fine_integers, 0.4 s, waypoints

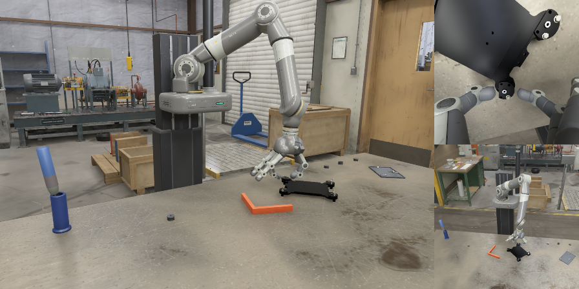R 459 225 21, -2 -5 -100, -29 -96 5, 39, tips 0 -33 158, 30 125 157, 0 30 160, -30 124 157. Base. Camera 1361 -598 426, -85 48 -22, 49 87 0
45944,22528,2093,30581,-4461,-154,3948,0,-3273,15809,3034,12451,15693,0,3005,16020,-3034,12447,15719,0,0,0

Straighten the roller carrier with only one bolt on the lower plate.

45948,22531,2098,30580,-4465,-150,2781,0,-2662,15708,3034,11751,16293,0,2251,15918,-3034,11747,16319,23,0,-1
